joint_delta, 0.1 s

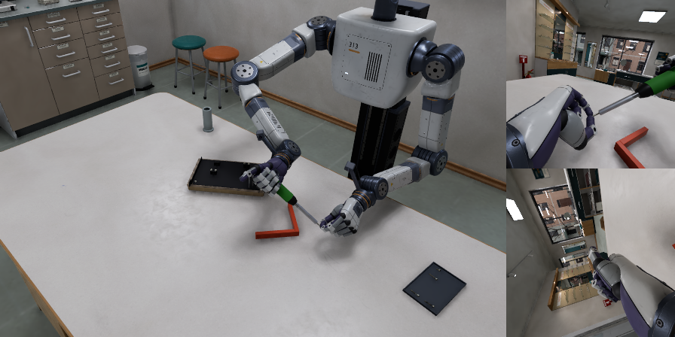R joints 73 17 -109 85 137 60 87, 674 53 243, 52 62 59, 82 -19 -53, 0, tips 54 100 78, 23 34 62, 5 29 64, -11 31 69, -28 42 75. L joints -5 8 -8 105 -16 -21 74, 586 176 64, 70 -49 -52, -70 -60 -39, 0, tips 17 -40 106, 19 -53 108, 7 -45 63, -10 -43 56, -22 -42 51. Torso joints 681. Base. Camera 1298 573 856, -59 -55 -59, -68 74 0

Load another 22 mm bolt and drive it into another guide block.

R501501500502503499498500t500500500i499501500m500503495r500502497l500501500 L500500500499500501500500t500498499i501502499m500501500r500500500l501501501
